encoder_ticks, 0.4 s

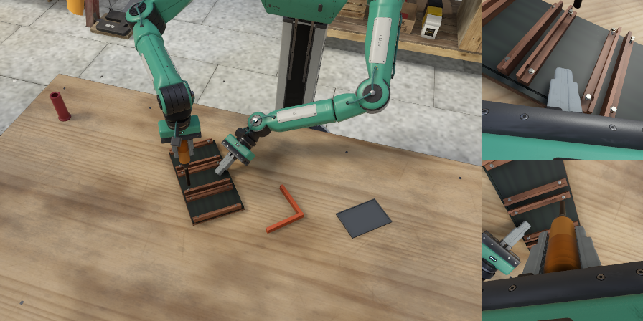R joints 70 29 -73 71 -109 90 10, 710 -201 208, 0 0 -100, 51 -86 0, 33. L joints 50 10 -98 77 -14 -41 -94, 615 -129 30, 72 -46 -51, -54 -84 0, 0. Torso joints 736. Base. Camera 1411 192 1122, -61 -19 -77, -30 95 0
2848,2375,1213,2861,813,3077,2159,33,2614,2159,936,2928,1887,1576,983,0,736,0,0,2048

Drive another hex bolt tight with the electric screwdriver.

2849,2374,1213,2858,814,3078,2157,23,2613,2155,930,2915,1903,1581,977,3,736,0,0,2048
